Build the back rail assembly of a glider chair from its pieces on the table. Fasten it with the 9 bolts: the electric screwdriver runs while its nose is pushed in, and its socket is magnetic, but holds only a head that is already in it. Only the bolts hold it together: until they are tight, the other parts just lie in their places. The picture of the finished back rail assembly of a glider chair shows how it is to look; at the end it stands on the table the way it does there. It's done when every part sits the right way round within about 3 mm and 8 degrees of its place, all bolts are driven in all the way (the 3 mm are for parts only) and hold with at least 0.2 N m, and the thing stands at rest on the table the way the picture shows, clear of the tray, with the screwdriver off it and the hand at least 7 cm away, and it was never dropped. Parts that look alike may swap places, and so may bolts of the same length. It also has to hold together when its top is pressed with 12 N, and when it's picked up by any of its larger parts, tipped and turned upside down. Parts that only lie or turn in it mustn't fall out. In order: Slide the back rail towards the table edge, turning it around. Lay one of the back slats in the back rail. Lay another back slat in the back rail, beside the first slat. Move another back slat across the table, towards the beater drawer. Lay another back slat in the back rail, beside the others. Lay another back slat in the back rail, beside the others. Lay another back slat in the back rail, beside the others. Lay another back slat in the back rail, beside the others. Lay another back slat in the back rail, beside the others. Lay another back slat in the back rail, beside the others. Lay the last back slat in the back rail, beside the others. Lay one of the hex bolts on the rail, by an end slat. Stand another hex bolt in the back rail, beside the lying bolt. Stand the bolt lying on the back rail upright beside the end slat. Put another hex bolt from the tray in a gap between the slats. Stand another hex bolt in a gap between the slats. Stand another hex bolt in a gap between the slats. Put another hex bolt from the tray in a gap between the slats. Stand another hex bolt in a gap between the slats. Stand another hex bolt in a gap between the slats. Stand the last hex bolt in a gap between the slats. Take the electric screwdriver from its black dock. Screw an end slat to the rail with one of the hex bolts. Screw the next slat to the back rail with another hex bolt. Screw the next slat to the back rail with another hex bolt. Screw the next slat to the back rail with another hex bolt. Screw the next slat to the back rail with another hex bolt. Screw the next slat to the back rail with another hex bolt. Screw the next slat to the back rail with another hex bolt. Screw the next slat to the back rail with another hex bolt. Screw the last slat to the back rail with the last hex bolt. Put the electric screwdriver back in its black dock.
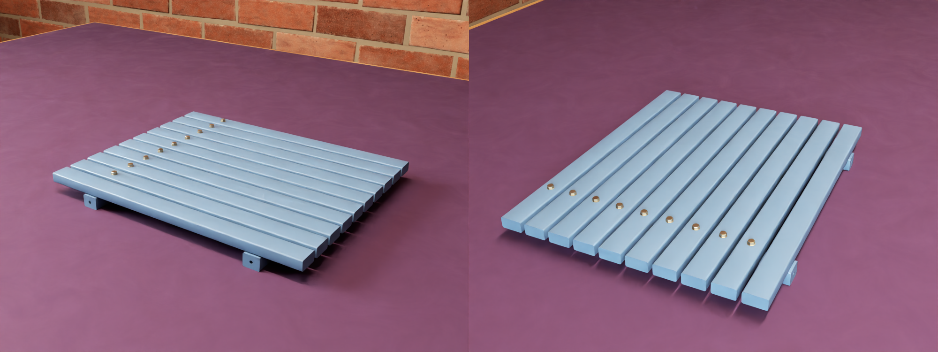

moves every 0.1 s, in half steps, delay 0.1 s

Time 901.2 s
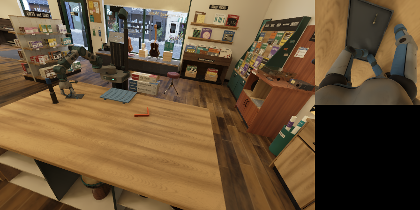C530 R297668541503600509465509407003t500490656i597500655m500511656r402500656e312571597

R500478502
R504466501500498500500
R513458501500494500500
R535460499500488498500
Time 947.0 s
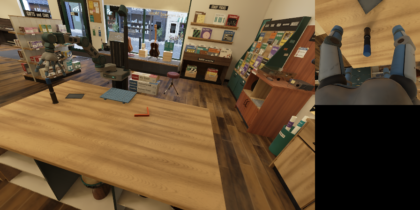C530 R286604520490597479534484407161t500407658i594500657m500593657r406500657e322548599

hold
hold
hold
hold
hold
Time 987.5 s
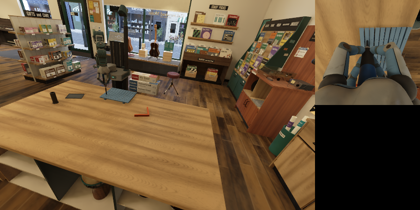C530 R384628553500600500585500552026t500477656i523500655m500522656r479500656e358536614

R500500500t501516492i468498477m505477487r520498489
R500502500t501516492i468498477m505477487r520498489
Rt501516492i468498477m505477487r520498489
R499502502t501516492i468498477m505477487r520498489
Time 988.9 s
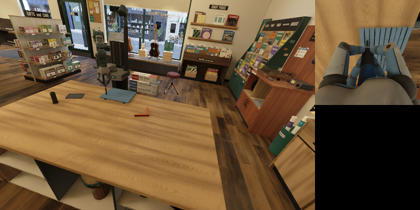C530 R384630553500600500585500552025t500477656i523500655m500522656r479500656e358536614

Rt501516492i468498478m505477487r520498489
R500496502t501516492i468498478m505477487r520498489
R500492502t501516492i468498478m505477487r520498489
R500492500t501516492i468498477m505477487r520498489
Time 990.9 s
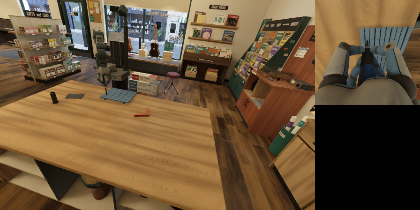C530 R384630552500600500585500552025t500477656i523500655m500522656r479500656e358536613

Rt501516492i468498478m505477487r521498489
Rt501516492i468498478m505477487r521498489
Rt501516492i468498478m505477487r521498489
R500504502t501516492i468498478m505477487r521498489
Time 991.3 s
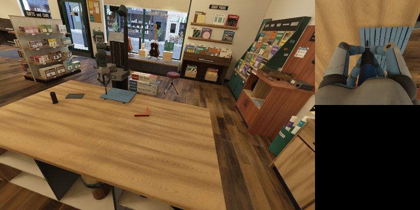C530 R384630552500600500585500552025t500477656i523500655m500522656r479500656e358536613

R499498502t501516492i468498478m505477487r521498489
R499492502t501516492i468498478m504477487r521498489
R499492502t501516492i468498478m504477487r521498489
Rt501516492i468498477m504477487r521498488
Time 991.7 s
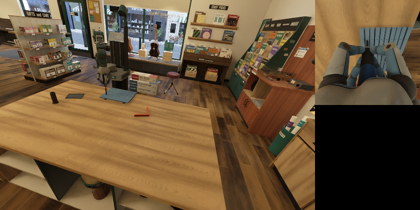C530 R384629553500600500585500552026t500477656i523500655m500522656r479500656e358536614

Rt501516492i468498477m504477487r521498488
Rt501516492i468498477m504477487r521498488
Rt501516492i468498478m504477487r521498489
R500500500t501516492i468498478m504477487r521497489
Rt501516492i468498477m504477487r521497488
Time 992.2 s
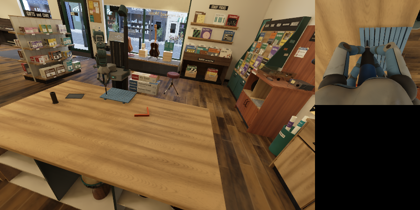C530 R384629553500600500585500552026t500477656i523500655m500522656r479500656e358536614

R500500500t501516492i468498477m504477487r521497488
R500500500t501516492i468498477m504477487r521497488
R500502500t501516492i468498478m504477487r521497489
R500502500t501516492i468498478m504477487r521497489
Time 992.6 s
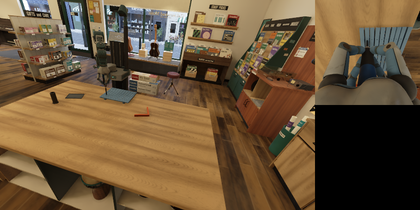C530 R384629553500600500585500552026t500477656i523500655m500522656r479500656e358536613

R500502500t501516492i468498478m504477487r521497489
R500504500t501516492i468498478m504477487r521497489
R500506500t501516492i468498478m504477487r521497489
Rt501516492i468498478m504477487r521497489
Rt501516492i468498478m504477487r521497489
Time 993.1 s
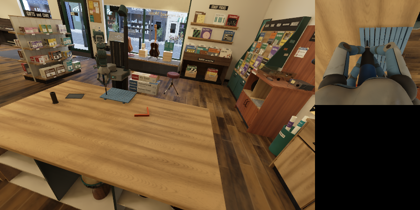C530 R384630553500600500585500552025t500477656i523500655m500522656r479500656e358536613

Rt501516492i468498478m504477487r521497489
Rt501516492i468498478m504477487r521497489
Rt501516492i468498478m504477487r521497489
Rt501516492i468498478m504477487r521497489
Rt501516492i468498478m504477487r521497489
R500496500t501516492i468498478m504477487r521497488
R500490500t501516492i468498478m504477487r521497488
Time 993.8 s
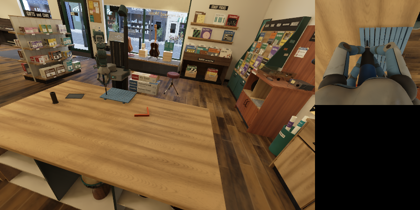C530 R384629553500600501585500552026t500477656i523500655m500522656r479500656e358536613

R498492500t501516492i468498477m504477487r521497488
Rt501516492i468498477m504477487r521497488
Rt501516492i468498477m504477487r521497488
Rt501516492i468498477m504477487r521497488
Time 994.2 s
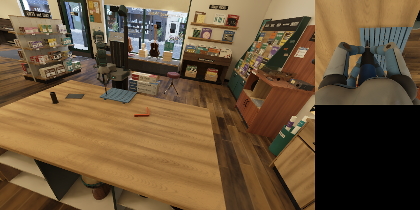C530 R384629553500600500585500552026t500477656i523500655m500522656r479500656e358536614

R500500500i468498478m504477488r521497489
R498500500i468498478m504477488r521497489
R498502500t501516492i468498477m504477487r521497488
Rt501516492i468498477m504477487r521497488
R500502500t501516492i468498477m504477487r521497488
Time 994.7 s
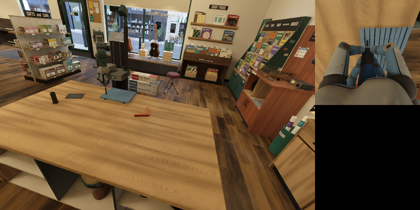C530 R384629553500600500585500552026t500477656i523500655m500522656r479500656e358536614

Ri468498478m504477487r521497489
R500502500t501516493i468498478m504477487r521497489
R500502500t501516493i468498478m504477487r521497489
R500502502t501516492i468498477m504477487r521497488
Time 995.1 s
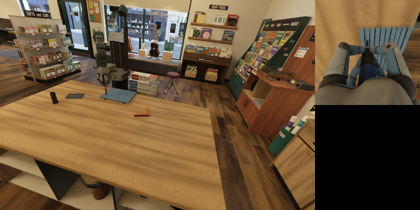C530 R384630552500600501585500552026t500477656i523500655m500522656r479500656e358536613

R500502502t501516492i468498477m504477487r521497488
Rt501516492i468498477m504477487r521497488
Rt501516492i468498477m504477487r521497488
Rt501516492i468498477m504477487r521497488
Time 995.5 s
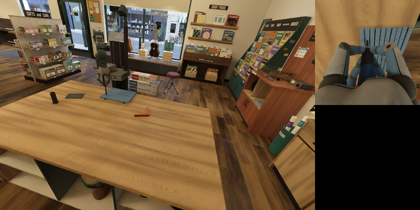C530 R384631553500600500585500552026t500477656i523500655m500522656r478500656e358536613

Rt501516492i468498477m504477487r521497488
Rt501516492i468498477m504477487r521497488
Rt501516492i468498477m504477487r521497488
Rt501516492i468498477m504477487r521497488
Rt501516492i468498477m504477487r521497488
Rt501516492i468498477m504477487r521497488
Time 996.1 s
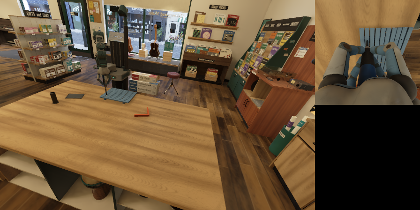C530 R384631553500600500585500552026t500477656i523500655m500522656r478500656e358536613

Rt501516492i468498477m504477487r521497488
Rt501516492i468498477m504477487r521497488
Rt501516492i468498477m504477487r521497488
R500498500t501516492i468498477m504477487r521497488
R500502500t501516492i468498477m504477487r521497488
R500504500t501516492i468498478m504477487r521497489
R500506500t501516492i468498478m504477487r521497489
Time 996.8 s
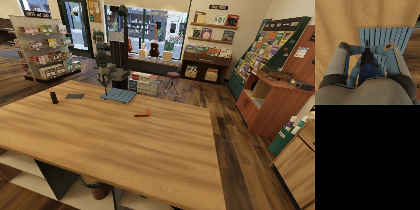C530 R384631553500600500585500552026t500477656i523500655m500522656r478500656e358536613

R500504500t501516492i468498477m504477487r522497488
R500502500t501516492i468498477m504477487r522497488
R500504500t501516492i468498478m504477487r522497488
R500506500t501516492i468498478m504477487r521497488
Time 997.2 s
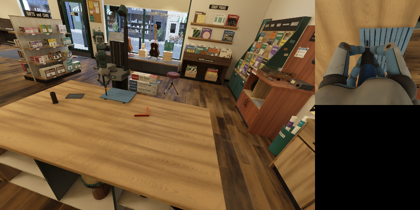C530 R384632553500600501585500552026t500477656i523500655m500522656r479500656e359536613

R500506500t501516492i468498478m504477487r521497488
R500506500t501516492i468498478m504477487r521497488
R500506500t501516492i468498478m504477487r521497488
R500506500t501516492i468498478m504477487r521497488
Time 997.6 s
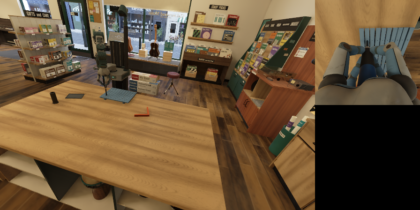C530 R384632553500600500585500552025t500477656i523500655m500522656r479500656e359536612

R500506500t501516492i468498478m504477487r521497488
R500506500t501516492i468498478m504477487r521497488
R500508500t501516492i468498478m504477487r521497488
Rt501516492i468498478m504477487r521497488
